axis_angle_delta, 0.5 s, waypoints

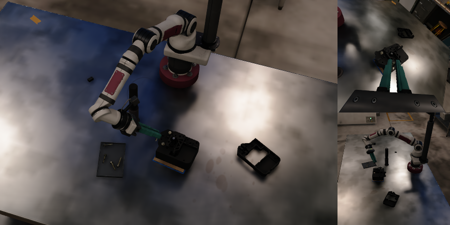R 435 30 155, -32 71 -63, 75 60 29, 11. Camera 1371 277 1568, -59 -13 -80, -29 96 5

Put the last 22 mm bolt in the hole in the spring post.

position: -1.2 4.6 -1.9; rotation: 0.26 0.96 -0.14 27.1; gripper: 0.0
